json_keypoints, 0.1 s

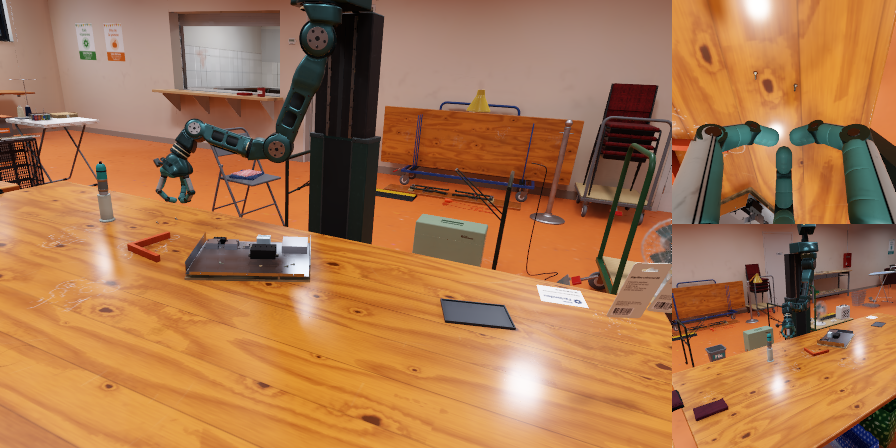R 322 -369 75, 0 0 -100, -87 50 0, 15, tips 0 -15 136, 14 8 137, -14 8 137. Base. Camera 1225 714 494, -83 -45 -34, -49 87 5
{"arm": {"points": [322.6, -368.9, 195.1, 337.5, -377.9, 75.1, 307.3, -360.5, 75.1], "thumb": [0.0, -15.5, 136.1], "index": [13.9, 8.0, 136.6], "middle": [-13.6, 7.8, 136.5]}, "base": [0.0, 0.0, 0.000]}

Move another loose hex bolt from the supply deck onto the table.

{"arm": {"points": [341.9, -325.6, 198.2, 357.9, -332.9, 78.2, 325.8, -318.1, 78.2], "thumb": [0.0, -15.6, 136.3], "index": [14.0, 8.3, 136.7], "middle": [-13.7, 8.2, 136.7]}}
